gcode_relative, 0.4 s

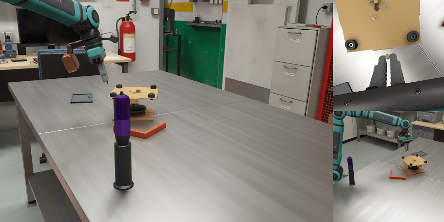R 622 380 149, 26 -12 -96, -44 -90 -1, 8. Base. Camera 198 -794 398, 49 82 -29, 86 -51 2

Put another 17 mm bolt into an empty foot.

G91 G1 X-2.8 Y-38.6 Z-13.5 A-2.3 B-4.4 C0.3 S0.0
